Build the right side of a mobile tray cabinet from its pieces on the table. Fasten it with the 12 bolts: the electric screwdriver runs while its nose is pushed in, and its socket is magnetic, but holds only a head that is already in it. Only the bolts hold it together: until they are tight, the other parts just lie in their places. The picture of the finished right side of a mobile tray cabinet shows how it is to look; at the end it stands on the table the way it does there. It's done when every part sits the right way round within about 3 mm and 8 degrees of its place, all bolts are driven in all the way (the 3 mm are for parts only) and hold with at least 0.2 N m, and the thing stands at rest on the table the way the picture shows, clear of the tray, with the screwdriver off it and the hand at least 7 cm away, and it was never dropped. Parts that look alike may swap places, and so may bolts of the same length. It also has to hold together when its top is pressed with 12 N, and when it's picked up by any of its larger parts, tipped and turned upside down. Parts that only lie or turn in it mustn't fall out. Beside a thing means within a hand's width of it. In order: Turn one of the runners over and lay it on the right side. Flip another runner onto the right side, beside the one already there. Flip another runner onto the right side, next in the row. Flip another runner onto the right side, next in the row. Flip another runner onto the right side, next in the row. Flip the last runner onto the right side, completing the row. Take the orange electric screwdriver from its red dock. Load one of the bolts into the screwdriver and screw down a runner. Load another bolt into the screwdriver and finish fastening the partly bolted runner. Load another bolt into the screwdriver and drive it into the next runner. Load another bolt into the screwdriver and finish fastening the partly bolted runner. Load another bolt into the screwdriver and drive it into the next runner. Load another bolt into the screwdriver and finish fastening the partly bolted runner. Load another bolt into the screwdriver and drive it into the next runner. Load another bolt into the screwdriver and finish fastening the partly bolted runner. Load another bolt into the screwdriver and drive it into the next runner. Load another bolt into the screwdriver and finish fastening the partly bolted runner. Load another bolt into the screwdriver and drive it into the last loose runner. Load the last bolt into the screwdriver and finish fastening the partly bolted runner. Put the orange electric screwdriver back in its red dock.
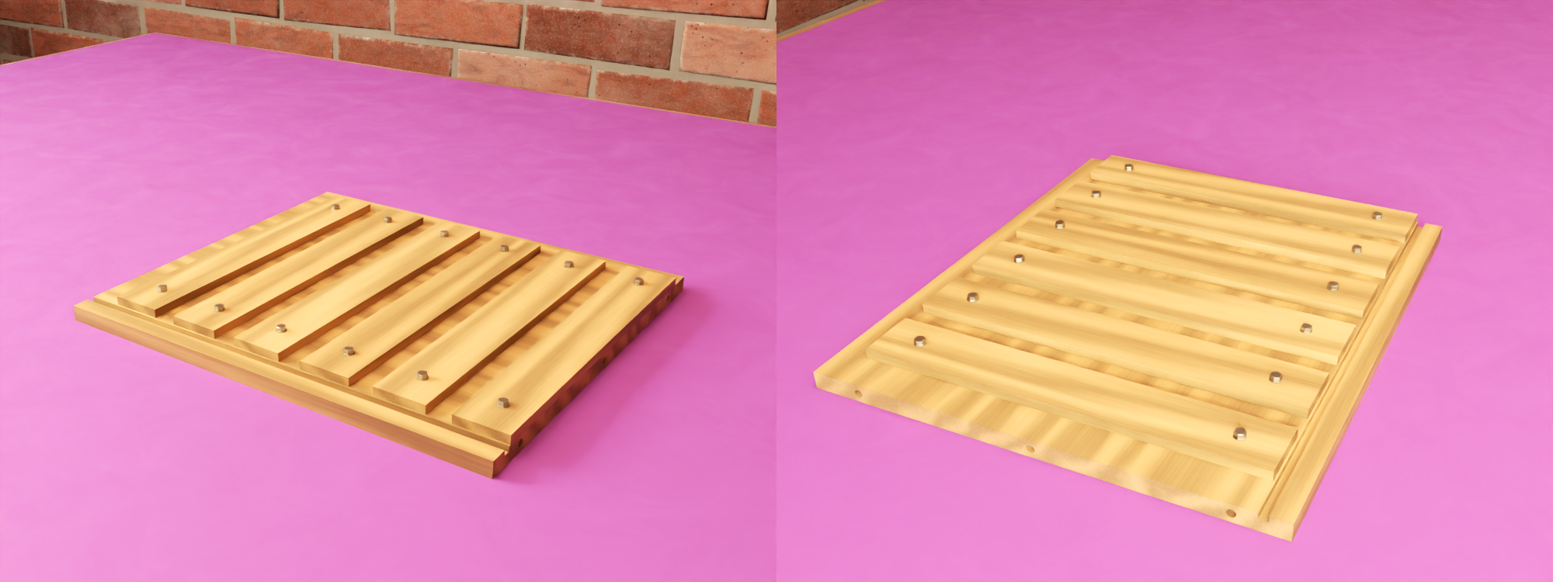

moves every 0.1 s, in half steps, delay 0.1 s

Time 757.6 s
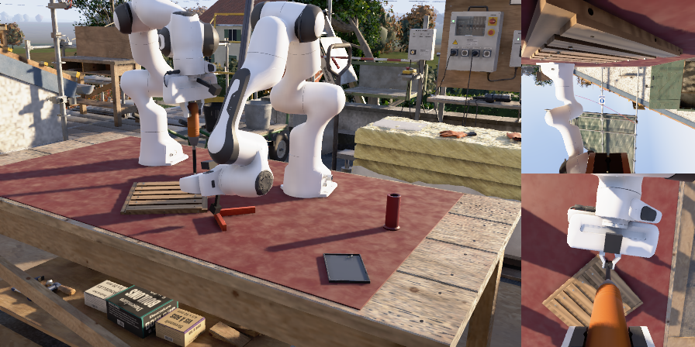C516 R448567632506600495442500419034e393496742 L448615632428515568431500427002e516500641

hold
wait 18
R500500500
R500494500503502501500
R500488500501508502500
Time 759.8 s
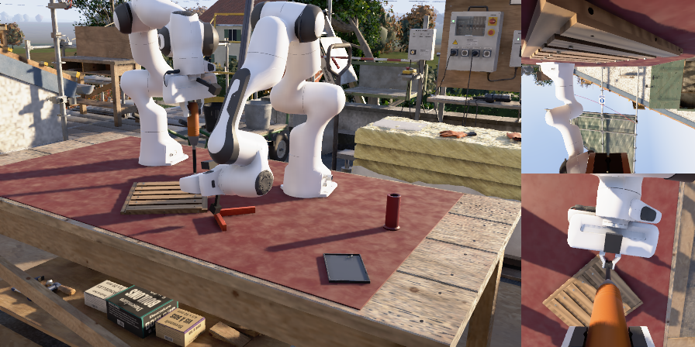C516 R448567632506600495442500419034e393496742 L448615633428515568431500428002e516500641

R502480499500514500500
R503480496500518500500
R501486497500518500500
R500494500
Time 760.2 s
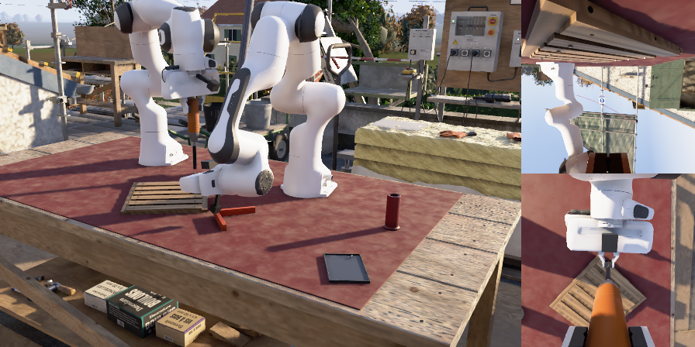C516 R448564632505600495433500426034e394495742 L448615632428515568431500427002e516499641

L500502500
R500496500500500500500
hold
hold
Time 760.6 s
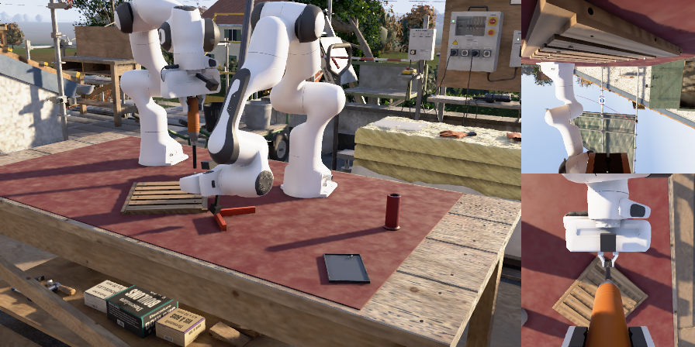C516 R448563632505600495431500427034e394495742 L448615632428515568431500427002e516500641

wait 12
R500500500
R500504500
R501508502
R501512502
R501514502
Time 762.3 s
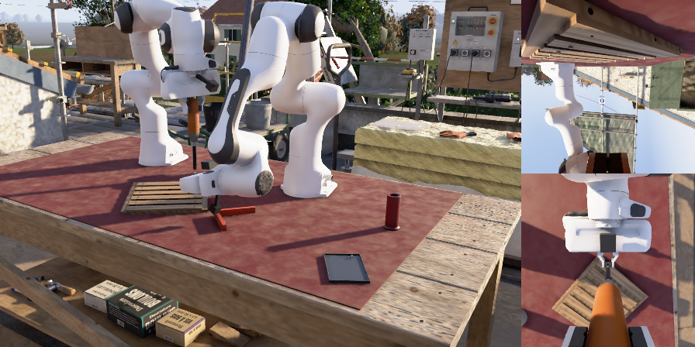C516 R448565632505600495431500427034e394495742 L448615632428515568431500427002e516500641

R498512501
R500510500
R500510500 L500498500
R500514500
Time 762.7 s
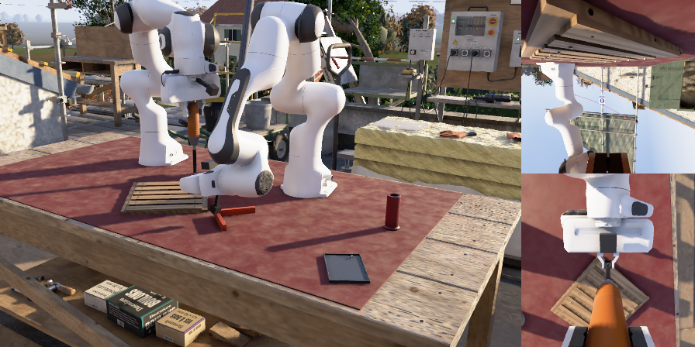C516 R448567632505600495431500427034e394496742 L448615632428515568431500427002e516500641

R498514501
R498512501
hold
R500506500500496500500
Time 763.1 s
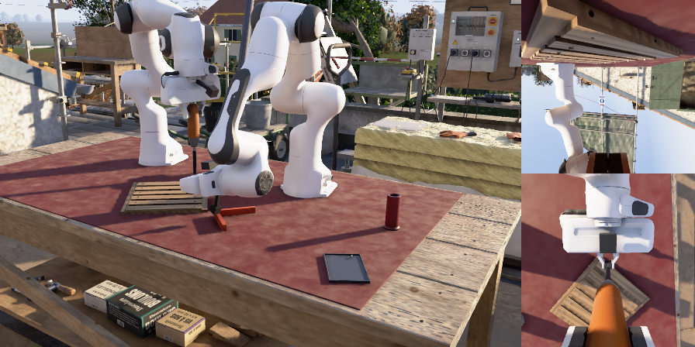C516 R448568632505600495431500427034e394496742 L448615632428515568431500428001e516500641

R500502500500482500500
R500498500500474500500
R498500501502482499500
hold
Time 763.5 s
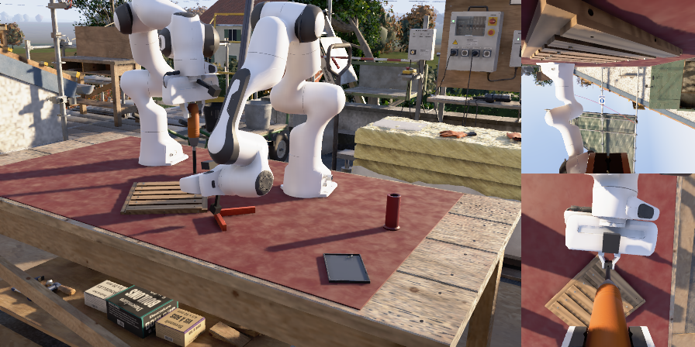C516 R448568632506600496440500420034e393496741 L448615632428515568431500427002e516500641

hold
R501502502500500500500
hold
hold
